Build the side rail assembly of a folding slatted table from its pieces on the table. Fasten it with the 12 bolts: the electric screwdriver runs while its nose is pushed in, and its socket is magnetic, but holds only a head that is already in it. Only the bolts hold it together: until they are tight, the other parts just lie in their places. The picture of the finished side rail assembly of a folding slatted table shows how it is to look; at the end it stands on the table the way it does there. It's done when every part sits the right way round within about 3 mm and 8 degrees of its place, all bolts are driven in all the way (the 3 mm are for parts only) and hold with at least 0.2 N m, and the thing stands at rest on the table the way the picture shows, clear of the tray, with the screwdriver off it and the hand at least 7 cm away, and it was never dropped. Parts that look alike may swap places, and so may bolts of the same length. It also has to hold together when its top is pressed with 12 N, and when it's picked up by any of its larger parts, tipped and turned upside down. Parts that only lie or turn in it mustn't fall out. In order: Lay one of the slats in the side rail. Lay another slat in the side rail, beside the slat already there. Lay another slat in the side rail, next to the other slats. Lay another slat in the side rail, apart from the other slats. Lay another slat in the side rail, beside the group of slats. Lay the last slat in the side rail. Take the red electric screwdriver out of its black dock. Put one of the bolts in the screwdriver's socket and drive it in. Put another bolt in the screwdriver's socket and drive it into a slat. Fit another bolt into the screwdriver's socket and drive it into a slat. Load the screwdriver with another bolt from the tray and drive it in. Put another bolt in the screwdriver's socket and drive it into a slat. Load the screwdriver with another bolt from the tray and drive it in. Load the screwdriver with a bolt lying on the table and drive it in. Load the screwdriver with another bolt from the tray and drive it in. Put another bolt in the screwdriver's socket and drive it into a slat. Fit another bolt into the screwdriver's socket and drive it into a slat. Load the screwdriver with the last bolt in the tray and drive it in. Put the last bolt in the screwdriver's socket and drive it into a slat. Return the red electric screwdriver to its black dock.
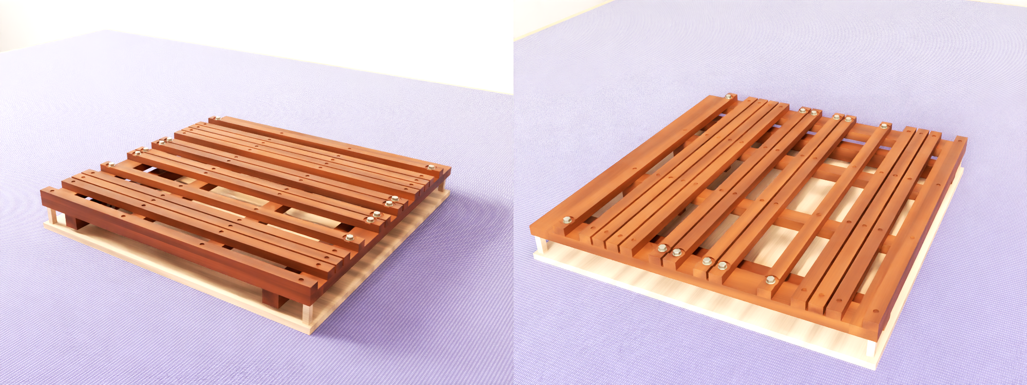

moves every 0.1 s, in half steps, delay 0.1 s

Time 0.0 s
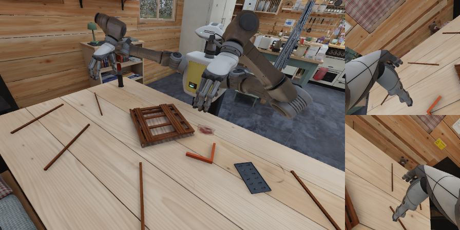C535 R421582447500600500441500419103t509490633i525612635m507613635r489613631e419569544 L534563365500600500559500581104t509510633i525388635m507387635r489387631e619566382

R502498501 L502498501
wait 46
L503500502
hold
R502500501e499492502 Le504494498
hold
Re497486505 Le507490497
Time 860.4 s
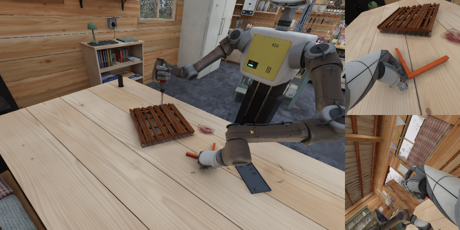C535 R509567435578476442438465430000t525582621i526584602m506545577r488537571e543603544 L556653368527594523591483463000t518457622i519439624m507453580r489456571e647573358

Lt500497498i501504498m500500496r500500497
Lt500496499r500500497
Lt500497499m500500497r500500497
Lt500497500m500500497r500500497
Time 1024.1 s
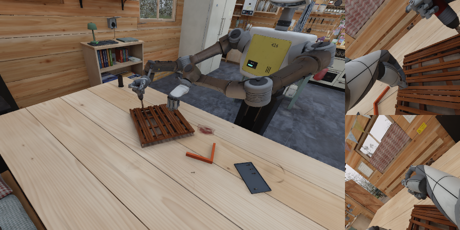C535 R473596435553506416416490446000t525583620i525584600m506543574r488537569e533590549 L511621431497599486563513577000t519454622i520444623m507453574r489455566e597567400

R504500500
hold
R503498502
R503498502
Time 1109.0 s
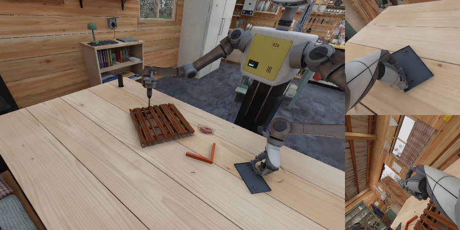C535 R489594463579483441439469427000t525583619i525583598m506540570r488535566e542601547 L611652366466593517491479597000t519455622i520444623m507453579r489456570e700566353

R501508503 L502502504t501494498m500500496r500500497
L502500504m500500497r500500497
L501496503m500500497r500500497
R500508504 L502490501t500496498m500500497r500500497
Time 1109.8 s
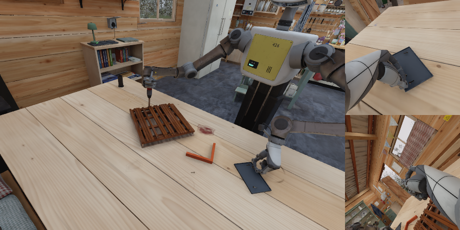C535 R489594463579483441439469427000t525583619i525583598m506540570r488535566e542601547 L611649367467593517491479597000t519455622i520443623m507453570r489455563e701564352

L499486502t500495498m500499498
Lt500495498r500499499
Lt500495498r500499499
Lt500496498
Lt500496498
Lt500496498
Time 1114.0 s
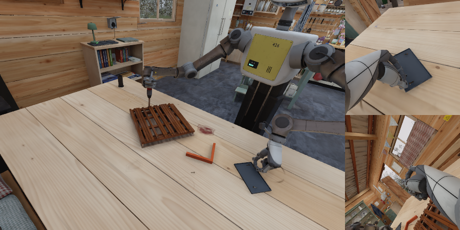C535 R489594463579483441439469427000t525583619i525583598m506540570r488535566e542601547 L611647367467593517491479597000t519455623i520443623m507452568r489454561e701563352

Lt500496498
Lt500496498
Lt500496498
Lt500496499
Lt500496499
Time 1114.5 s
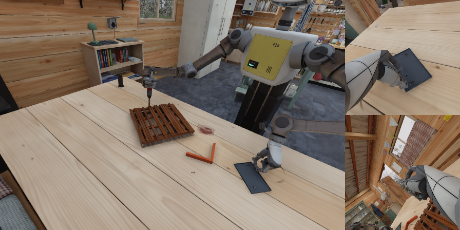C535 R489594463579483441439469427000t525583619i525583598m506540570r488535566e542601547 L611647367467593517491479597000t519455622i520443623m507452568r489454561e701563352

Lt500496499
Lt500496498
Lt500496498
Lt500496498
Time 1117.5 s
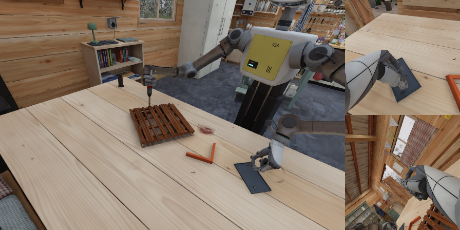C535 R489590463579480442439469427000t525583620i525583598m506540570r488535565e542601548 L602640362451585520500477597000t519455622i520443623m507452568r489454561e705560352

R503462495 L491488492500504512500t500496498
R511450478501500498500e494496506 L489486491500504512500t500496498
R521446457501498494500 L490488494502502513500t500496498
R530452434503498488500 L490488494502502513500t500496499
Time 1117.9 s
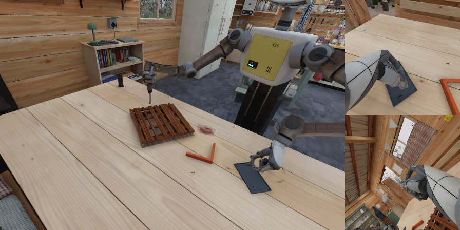C535 R490581458578478442438471427000t525583620i525583598m506540570r488535565e542601549 L599637361444580522505477597000t519455622i520443623m507452568r489454561e708559353

R536462417504498481500 L491486492502504513500t500496499e514512508
R539476407504498477500 L491488492500504512500t500496498
R540482405503496476500e505508456 L491488495500502512500t500496498e513518510
R541488404503496476500 L489488496502502513500t500496498
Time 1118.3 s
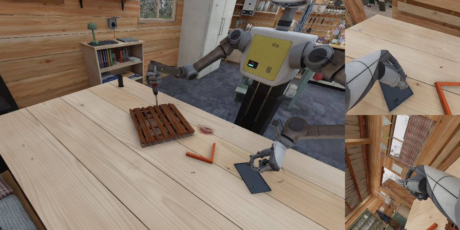C535 R498575439576467443436483425000t525583620i525583598m506540570r488535565e543603542 L597635359438575524509477597000t519455622i520443623m507452568r489454561e711561354

R541490404504498477500 L489486496502502513500t500496499e513518510
R541490404505498475500 L490486494502502513500t500496499
R542488402505496475500 L491488495502504513500t500496498e513522510
R542490402504496477500e502498443 L490488494500504512500t500496498
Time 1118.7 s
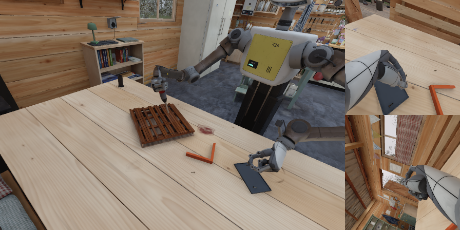C535 R506573419571456445437497422000t525583620i525583598m506540570r488535565e545605532 L594632357432568526513476596000t519455622i520443623m507452568r489454561e714564356

R541490404504498477500 L489488496500502512500t500496498e509524512
R542490406505498475500 L489486496502502513500t500496499e509526512
R544490407505496475500 L490486497502502513500t500496499e509528512
R542490406505496475500 L489486496502502513500t500496499
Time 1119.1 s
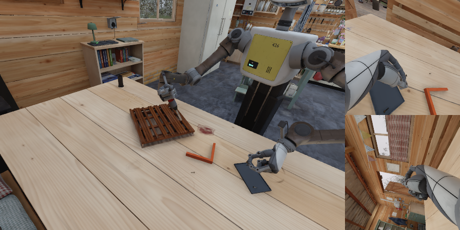C535 R514571401565447446440508421000t525583619i525583598m506540570r488535565e546604522 L591630356428563528517477596000t519455622i520443623m507452568r489454561e716568358

R543488405505496475500 L489486496502504513500t500496498e506526513
R543488405505498475500 L489488496503504511500t500496498e505530515
R543490405505498475500 L491488495501502510500t500496499
R547490407505496475500 L490488497501502510500t500496499e502528515
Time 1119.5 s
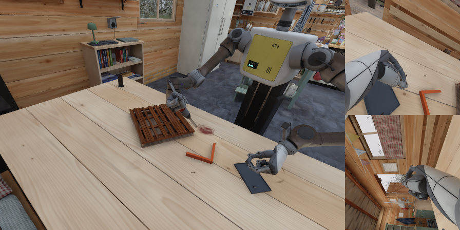C535 R522569380556437446445520419000t525583619i525583598m506540570r488535565e549601508 L588627354424557531521476595000t519455622i520443623m507452568r489454561e718573361

R549494410507496476500 L491490495501502510500t500496499
R553498415506498478500 L490490497501502510500t500496498i501505497e501528514
R558504423505498480500 L492490498500502507500t500496498
R561514445504498486500e533494452 L492488498500500507500t500496498e497524510
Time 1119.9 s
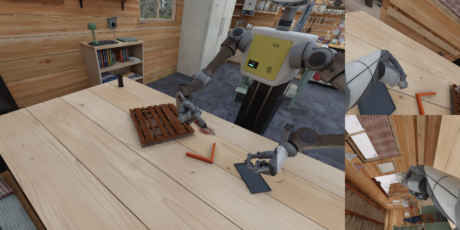C535 R534568359546430446452532418000t525583619i525583598m506540570r488535565e558596489 L586625353420551533525477594000t519455622i520443623m507452568r489454561e719578364

R556526473 L490488497500500507500t499496499
R543526495e516512496 L491490499t499496499e494518506
R527516505501500498500 L491490499501500503500t499496499
R515508506 L495492501t499496498
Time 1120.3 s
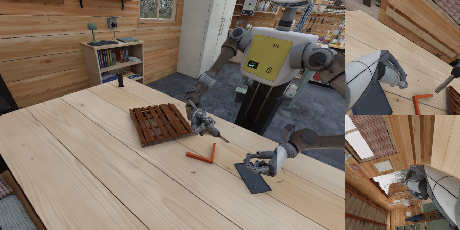C535 R542573356544429445453534418000t525583619i525583598m506540570r488535565e562599487 L584623352419548534526477594000t519455623i520443623m507452568r489454561e718581365

R511504504 L497492501t499496498
R510502503 Lt499496498
R507500504 L499496502t499496498
R504498505 Lt499496498
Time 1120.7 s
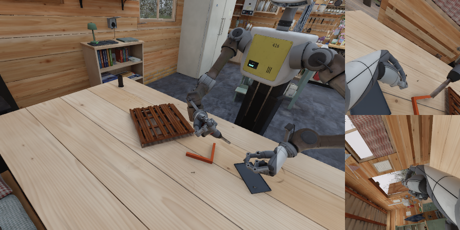C535 R544575356544429445454534418000t525583619i525583598m506540570r488535565e563600488 L583623352419548533525477594000t519455622i520443623m507452568r489454561e718581365

R502498504501500498500 L499496502t499496499
Lt500496499
Lt500496498
Lt500496498
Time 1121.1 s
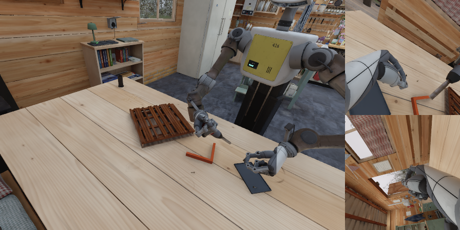C535 R544575356543429445454535418000t525583619i525583598m506540570r488535565e563601488 L583622351419548533525477594000t519455622i520443623m507452568r489454561e718581365

Lt500496498
Lt500496499
Lt500496499
Lt500496499
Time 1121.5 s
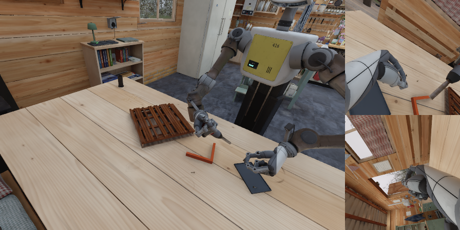C535 R544575356543429445454535418000t525583619i525583598m506540570r488535565e563601488 L583622351419548533525477594000t519455622i520443623m507452568r489454561e718581365

Lt500496498
Lt500496498
Lt500496499
Lt500496499
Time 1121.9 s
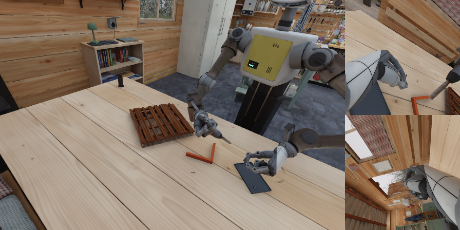C535 R544575356543429445454535418000t525583619i525583598m506540570r488535565e563601488 L583622351419548533525477594000t519455622i520443623m507452568r489454561e718581365

Lt500496499
Lt500496498
Lt500496498
Lt500496499
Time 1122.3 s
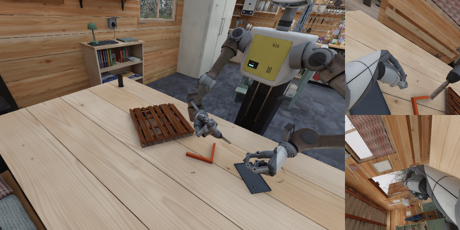C535 R544575356543429445454535418000t525583619i525583598m506540570r488535565e563601488 L583622351419548533525477594000t519455622i520443623m507452568r489454561e718581365

Lt500496499
Lt500496499
Lt500496498
Lt500496498
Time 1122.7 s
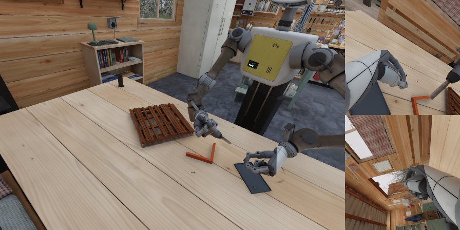C535 R544575356543429445454535418000t525583619i525583598m506540570r488535565e563601488 L583622351419548533525477594000t519455623i520443623m507452568r489454561e718581365

Lt500496498
Lt500496499
Lt500496499
Lt500496499
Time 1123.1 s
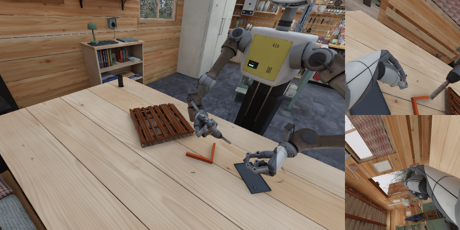C535 R544575356543429445454535418000t525583619i525583598m506540570r488535565e563601488 L583622351419548533525477594000t519455623i520443623m507452568r489454561e718581365

L498498511
L496498519499502502500
L495496527
L493496535
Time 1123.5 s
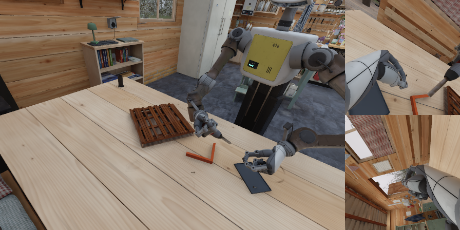C535 R544575356543429445454535418000t525583619i525583598m506540570r488535565e563601488 L582622354419547534527478594000t519455623i520443623m507452568r489454561e717583366

L491496542
L489496545499500502500
L487496546e486522508
L487494546499502502500
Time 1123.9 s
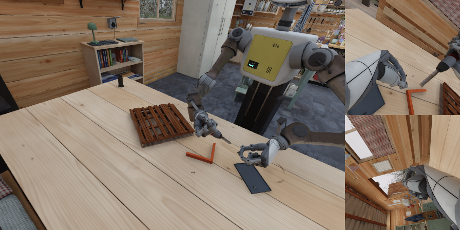C535 R544575356543429445454535418000t525583619i525583598m506540570r488535565e563600488 L580622363418547534526478594000t519455623i520443623m507452568r489454561e715588368

L486494543499502502500
L487496541
L489496533
L492496525499502502500
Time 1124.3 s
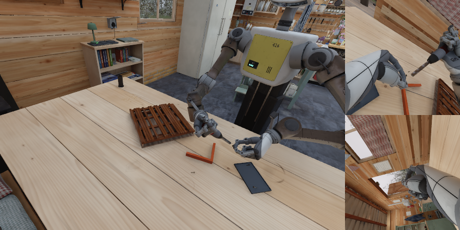C535 R544575356543429445454535418000t525583619i525583598m506540570r488535565e563600488 L577621371418546534527479594000t519455623i520443623m507452568r489454561e712592370

L495496516
L499496509
hold
hold
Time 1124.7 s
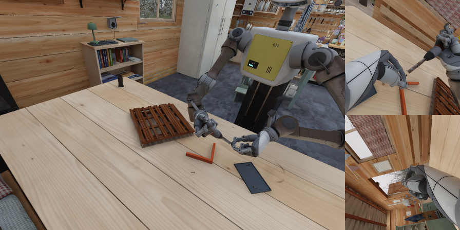C535 R544575356543429445454535418000t525583619i525583598m506540570r488535565e563600488 L576621373418546535528479594000t519455623i520443623m507452568r489454561e712593370

hold
hold
hold
hold
hold
L501498503
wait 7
Li500505497
hold
hold
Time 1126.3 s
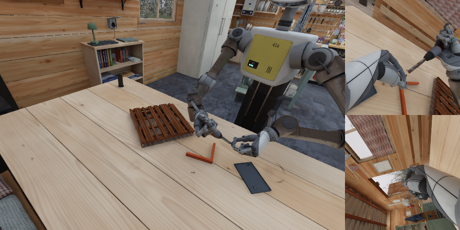C535 R544575356543429445454535418000t525583619i525583598m506540570r488535565e563600488 L576621373418546535528479594000t519455623i520443623m507452568r489454561e712593370

hold
L499496502t501493497i502508496
L498492499499500497500t501493497
L498490499t501492497i502509495
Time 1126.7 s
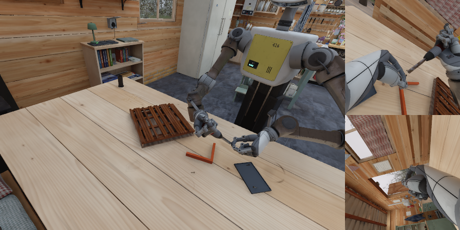C535 R544575356543429445454535418000t525583619i525583598m506540570r488535565e563600488 L576621372419546535528479594000t519455623i521443623m507452568r489454561e711592369

L497492501499500497500t501492497m500499499
L495494501t501492497
L495494501t501492497
L496494502t501492497e492494493
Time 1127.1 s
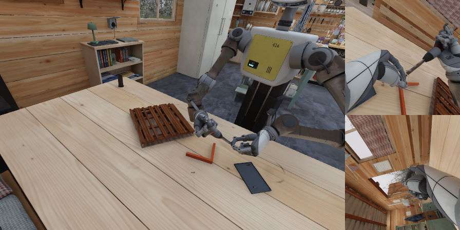C535 R544575356543429445454535418000t525583619i525583598m506540570r488535565e563600488 L575620372419547535528479594000t519454623i521443623m507451568r489454561e710591368

L499494502
hold
L500496500
hold
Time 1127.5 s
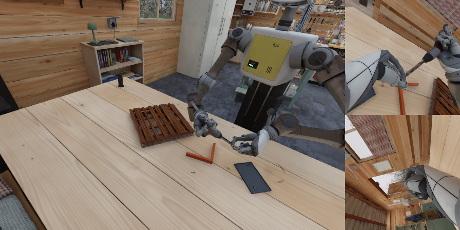C535 R544575356543429445454535418000t525583619i525583598m506540570r488535565e563600488 L575619372419547535528479594000t519454623i521443623m507451567r489454561e710591368

L498498499
L497498501501498498500
L499496502504496498500
L501496503507492497500
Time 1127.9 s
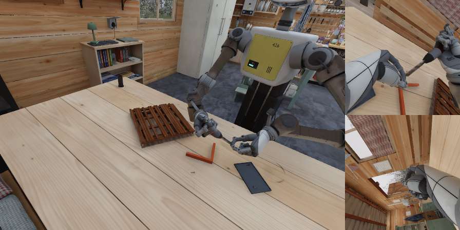C535 R544575356544429445454535418000t525583619i525583598m506540570r488535565e563600488 L574619371419548534526478594000t519454623i521443623m507451567r489454561e709590367

L502496504510488494500
L501496505513486494500
L500496507514486492500
L499496506512486491500
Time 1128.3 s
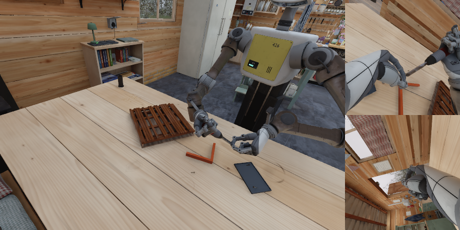C535 R544575356543429445454535418000t525583619i525583598m506540570r488535565e563600488 L575619371418548531516468593000t519454623i521443624m507451567r489454561e707591367

L500496507511486493500e480522509
L501496505513492494500
L501498503518498497500
L500498500519506500500
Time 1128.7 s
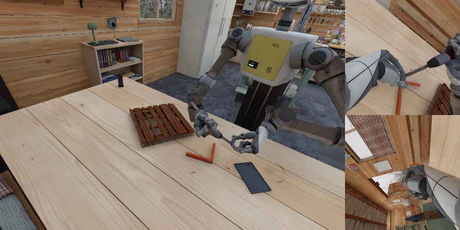C535 R544575356543429445454535418000t525583619i525583598m506540570r488535565e563600488 L575619372418548531509457590000t519454623i521443624m507451567r489454561e705593367

L500498500515510502500
L500498500512512503500
L502498501514512504500
L502498501514512504500
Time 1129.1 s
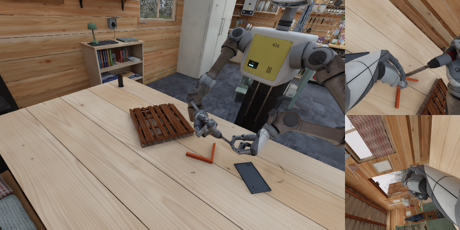C535 R544575356543429445454535418000t525583619i525583598m506540570r488535565e563600488 L574619372420542543517448584000t519454623i521443624m507451567r489454561e707588365

L502498501514512504500
L500498500514512504500t502492497
L501500498514512504500t502492497
L501500498512512503500
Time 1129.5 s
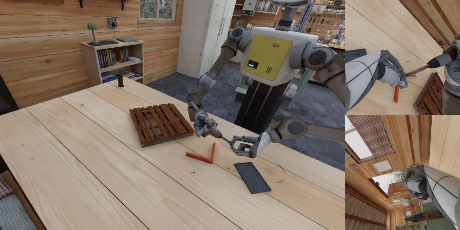C535 R544575356543429445454535418000t525583619i525583598m506540570r488535565e563600488 L574619372423535554526440576000t519454623i521443624m507451567r489454561e709582362

L502498501513512501500i500510494
L500498500515512502500t502492496
L500500500514512504500t503492497i502509495
L499500502514512504500t503493497i502509495
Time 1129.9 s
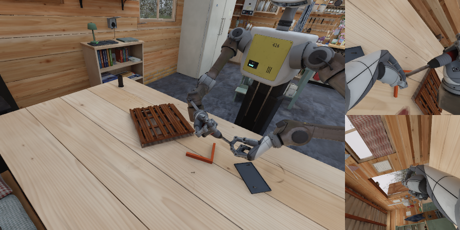C535 R544575356543429445454535418000t525583619i525583598m506540570r488535565e563600488 L574619372428527564534433566000t519454623i519443624m507451567r489454561e708575358

L502500501515512502500t502492497
L501498503513512501500t502493497i501510494
Rr500502496 L500498500512512503500t502492497i501509495
L501500498512512503500t503492497e468448476
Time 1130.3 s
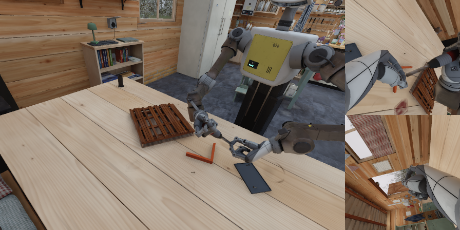C535 R544575356543429445454535418000t525583619i525583598m506540570r488535565e563600488 L574619373433517572541427555000t519454623i519443624m507451567r489454561e704565353

L501500498513510501500t502492497
Rm500501496 L500502500513510501500t502492497
L500500500512512503500t502492496e480506498
L500498504512514503500
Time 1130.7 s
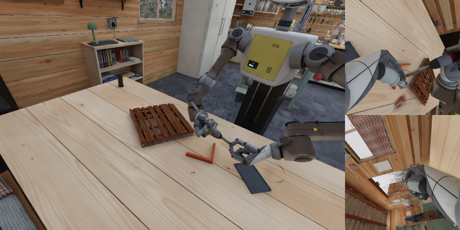C535 R544575356543428445454535418000t525583619i525583598m506540569r488535565e563601488 L574619372438508578546424545000t519454623i519443624m507451567r489454561e700560351

L501496505515514502500
L500498504515512502500
L498498503514512504500
L499500502514512504500
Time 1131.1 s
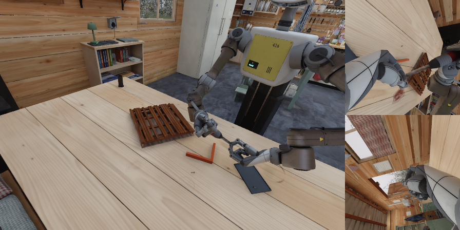C535 R544575356543429445454535418000t525583619i525583598m506540569r488535565e563601488 L575619372445500583551421534000t519454623i519443624m507451567r489454561e699566352

L499500502514512504500
L499500502514512504500
L499500502514512504500
L499500502514512504500
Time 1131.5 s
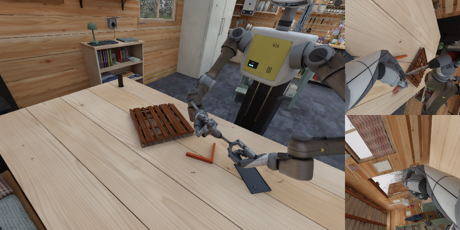C535 R544575356543429445454535418000t525583619i525583598m506540569r488535565e563600488 L575619372453488588556419519000t519454623i519443624m507451567r489454561e695576355

L499500502514512504500
L501498503511510502500
hold
Lt502493497
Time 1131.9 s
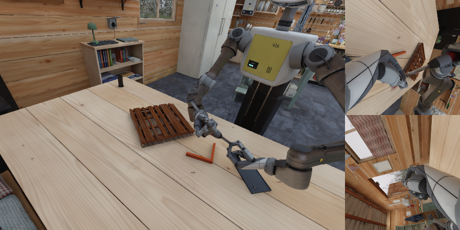C535 R544575356543429445454535418000t525583619i525583598m506540569r488535565e563601488 L575619372459480589558419509000t519454623i519443624m507451567r489454561e691580357

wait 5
Lt501495498i501507496
L501496505t501496498i501506496
L501498505t501497499i501505497m500501501
L504500505i501504498m500501502r500500501
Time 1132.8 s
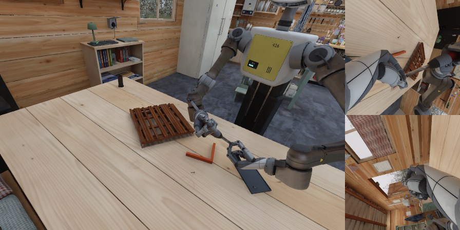C535 R544575356543429445454535418000t525583619i525583598m506540569r488535565e563601488 L575619372459480589558419509000t519454623i520443623m507451567r489454561e691580357

L507500504t501498499m500501503r500501502
L507502504i501503498m499500503r500501503
L509504505m499500503
L510506506r500501502
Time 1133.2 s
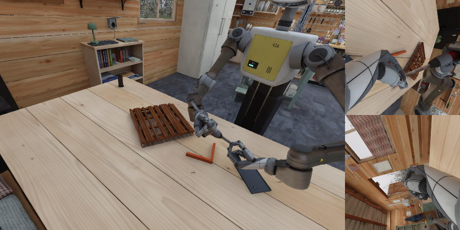C535 R544575356543428445454535419000t525583619i525583598m506540569r488535565e563601488 L576619373459480589558419509000t519455623i520443623m507452571r489455563e692580357

L510506506m500500502
L509504505i500503499
L507502504t500498499i499501500m500500502r500500501
Li500501500e496498500
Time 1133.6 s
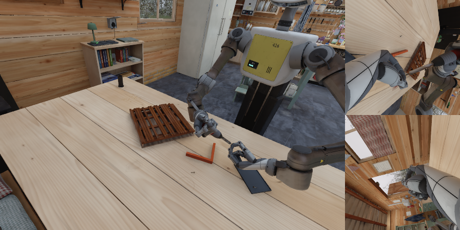C535 R544575356543429445454535418000t525583619i525583598m506540569r488535565e563601488 L578621373459480589558419509000t519454622i520444623m507452573r489456565e694581357

Lr500500501
hold
hold
hold
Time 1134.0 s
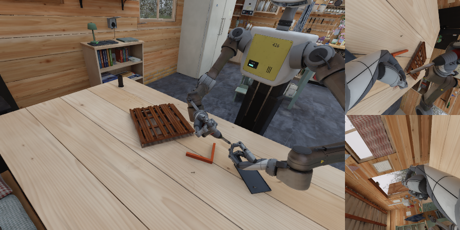C535 R544575356543429445454535418000t525583619i525583598m506540569r488535565e563600488 L578621373459480589558419509000t519454622i520444623m507452574r489456566e694580357

hold
hold
hold
hold
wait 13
